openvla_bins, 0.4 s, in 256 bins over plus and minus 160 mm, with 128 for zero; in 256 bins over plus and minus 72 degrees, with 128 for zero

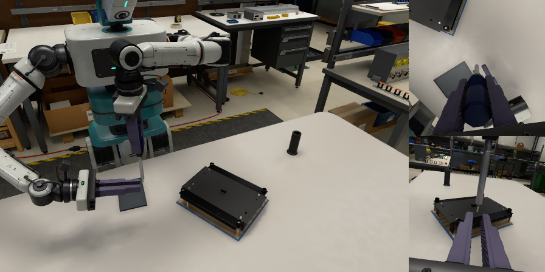R -212 155 869, 95 -1 32, 28 54 -79, 14. L -188 26 791, -2 83 56, -8 56 -83, 29. Base. Camera 782, 2 -82 -57

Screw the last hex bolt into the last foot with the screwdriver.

93 128 116 128 128 128 27 184 128 140 128 128 128 0 128 128 128
